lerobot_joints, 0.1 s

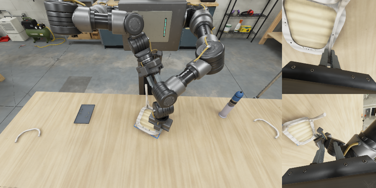R joints 106 12 -95 123 -66 -24 -129, 488 32 300, 47 43 -77, 34 72 61, 30. L joints 86 0 -114 65 -67 7 130, 575 54 54, -1 0 -100, 46 89 0, 9. Torso joints 739. Base. Camera 910 -15 713, -67 -5 -74, -5 100 -2
{"right_j1.pos": 106.5, "right_j2.pos": 11.7, "right_j3.pos": -95.1, "right_j4.pos": 123.4, "right_j5.pos": -65.5, "right_j6.pos": -24.5, "right_j7.pos": -129.3, "right_grip.pos": 27, "left_j1.pos": 86.4, "left_j2.pos": -0.1, "left_j3.pos": -114.1, "left_j4.pos": 64.8, "left_j5.pos": -66.5, "left_j6.pos": 7.0, "left_j7.pos": 130.1, "left_grip.pos": 8, "t1.pos": 738.5, "forward.pos": 0.0, "left.pos": 0.0, "turn_left.pos": 0.0}

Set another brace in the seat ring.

{"right_j1.pos": 106.5, "right_j2.pos": 11.7, "right_j3.pos": -95.1, "right_j4.pos": 123.4, "right_j5.pos": -65.5, "right_j6.pos": -24.5, "right_j7.pos": -129.3, "right_grip.pos": 27, "left_j1.pos": 86.2, "left_j2.pos": -0.2, "left_j3.pos": -114.2, "left_j4.pos": 64.6, "left_j5.pos": -66.4, "left_j6.pos": 6.9, "left_j7.pos": 129.9, "left_grip.pos": 0, "t1.pos": 738.5, "forward.pos": 0.0, "left.pos": 0.0, "turn_left.pos": 0.0}
